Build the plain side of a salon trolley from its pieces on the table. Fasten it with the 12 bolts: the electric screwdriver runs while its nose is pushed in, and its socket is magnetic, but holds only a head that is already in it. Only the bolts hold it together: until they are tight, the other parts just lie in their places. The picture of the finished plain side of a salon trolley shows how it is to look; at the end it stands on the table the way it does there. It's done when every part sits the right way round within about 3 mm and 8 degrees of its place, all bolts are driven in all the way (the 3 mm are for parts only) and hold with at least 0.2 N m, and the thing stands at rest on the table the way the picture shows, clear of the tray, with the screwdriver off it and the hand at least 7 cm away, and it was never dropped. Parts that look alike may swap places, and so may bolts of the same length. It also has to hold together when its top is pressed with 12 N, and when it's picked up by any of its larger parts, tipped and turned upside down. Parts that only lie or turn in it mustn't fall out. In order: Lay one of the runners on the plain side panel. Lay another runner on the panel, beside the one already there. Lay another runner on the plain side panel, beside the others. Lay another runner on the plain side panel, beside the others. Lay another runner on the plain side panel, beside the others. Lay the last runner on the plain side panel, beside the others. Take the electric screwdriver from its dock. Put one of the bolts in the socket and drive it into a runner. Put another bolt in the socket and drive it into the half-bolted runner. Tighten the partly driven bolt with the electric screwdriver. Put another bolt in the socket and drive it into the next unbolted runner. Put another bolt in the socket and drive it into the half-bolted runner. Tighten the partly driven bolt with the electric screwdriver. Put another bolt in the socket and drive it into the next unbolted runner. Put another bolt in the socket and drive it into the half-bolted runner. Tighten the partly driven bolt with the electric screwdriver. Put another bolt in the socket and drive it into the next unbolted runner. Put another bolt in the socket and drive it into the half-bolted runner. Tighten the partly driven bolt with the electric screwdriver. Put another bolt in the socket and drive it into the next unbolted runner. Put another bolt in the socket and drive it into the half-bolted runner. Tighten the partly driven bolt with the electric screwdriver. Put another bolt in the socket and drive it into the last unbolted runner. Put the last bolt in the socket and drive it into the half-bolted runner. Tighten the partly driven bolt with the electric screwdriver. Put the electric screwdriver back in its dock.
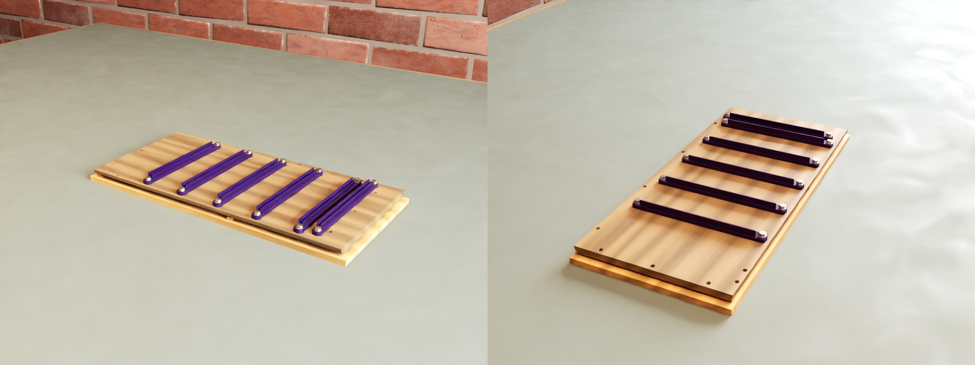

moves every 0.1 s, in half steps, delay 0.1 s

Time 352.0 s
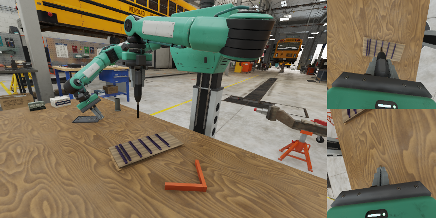C520 R421585437560580508444549433002e410504514 L473532402500600499583501555030e548488348

R589486446476470463500e517536439
R586486448476472463500
R582484450474474464500
R583484451471476463500
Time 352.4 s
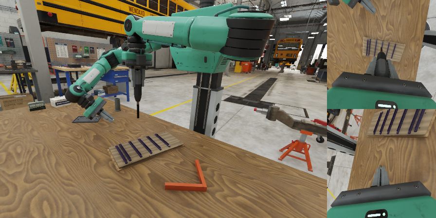C520 R438583426576564510472547416002e413510504 L473531402500600499583501555030e548488348

R584484453468478462500
R583486451468482462500
R582488450468484462500
R580490450467486463500
